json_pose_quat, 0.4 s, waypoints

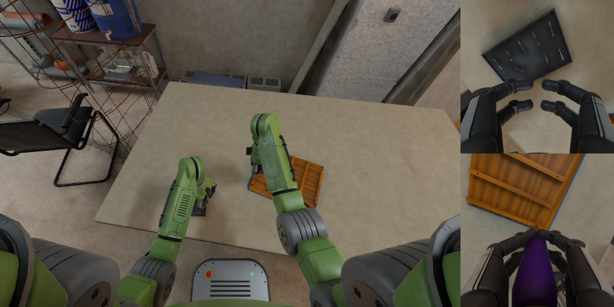R 501 -114 905, -1 -2 -100, -100 0 1, 2, tips 20 -9 144, 18 8 145, -18 13 145, -18 -17 146. L 405 107 811, 0 -7 -100, 86 -51 4, 11, tips 18 14 131, 18 -14 131, -18 -14 131, -18 14 130. Base. Head 0 56. Camera 102 1 1602, 56 0 -83, 0 -100 0
{"right": {"position": [0.501, -0.114, 0.905], "rotation": [0.012, 0.706, -0.708, 0.003], "gripper": 0.002, "thumb": [0.020, -0.009, 0.144], "index": [0.018, 0.008, 0.145], "middle": [-0.018, 0.013, 0.145], "ring": [-0.018, -0.017, 0.146]}, "left": {"position": [0.405, 0.107, 0.811], "rotation": [0.032, 0.867, 0.496, -0.017], "gripper": 0.011, "thumb": [0.018, 0.014, 0.131], "index": [0.018, -0.014, 0.131], "middle": [-0.018, -0.014, 0.131], "ring": [-0.018, 0.014, 0.130]}, "base": [0.000, 0.000, 0.000], "head": [0.000, 0.977]}

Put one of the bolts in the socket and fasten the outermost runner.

{"right": {"position": [0.501, -0.114, 0.900], "rotation": [0.013, 0.704, -0.710, 0.003], "gripper": 0.000, "thumb": [0.018, 0.004, 0.137], "index": [0.018, -0.015, 0.132], "middle": [-0.018, -0.012, 0.132], "ring": [-0.018, 0.010, 0.133]}, "left": {"position": [0.406, 0.107, 0.810], "ring": [-0.018, 0.013, 0.131]}}
